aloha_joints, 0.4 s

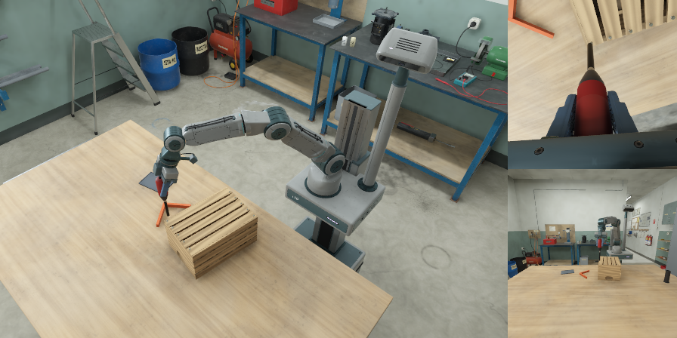R joints 19 40 -20 59 18 63 -15, 672 -333 343, 31 -13 -94, 39 92 0, 37. Torso joints 507. Base. Camera 1181 545 1351, -56 -48 -68, -66 75 2
[0.337, 0.704, -0.343, 1.032, 0.311, 1.105, -0.263, 0.33, 0.507, 0.000, 0.000, 0.000]

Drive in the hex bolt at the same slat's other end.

[0.336, 0.729, -0.338, 1.030, 0.313, 1.074, -0.262, 0.24, 0.507, 0.000, 0.000, -0.001]
